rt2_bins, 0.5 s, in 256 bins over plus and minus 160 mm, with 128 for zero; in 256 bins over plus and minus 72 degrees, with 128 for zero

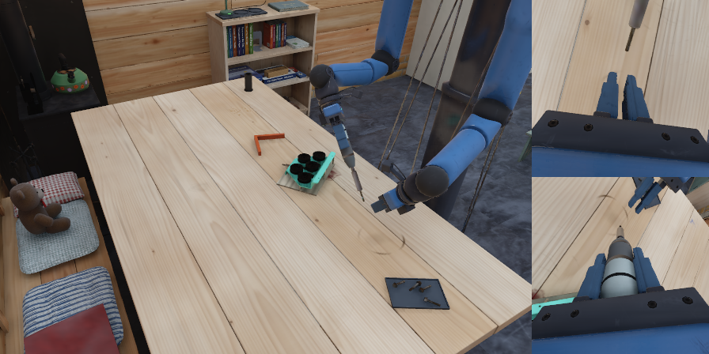R 401 -10 243, 1 67 -74, 64 56 52, 36. L 402 174 135, 3 -60 -80, -100 -7 1, 13. Base. Camera 1120 784 891, -39 -70 -60, -88 48 1

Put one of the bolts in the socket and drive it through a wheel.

0 147 65 143 86 128 128 255 130 188 113 148 140 177 221 128 128 128
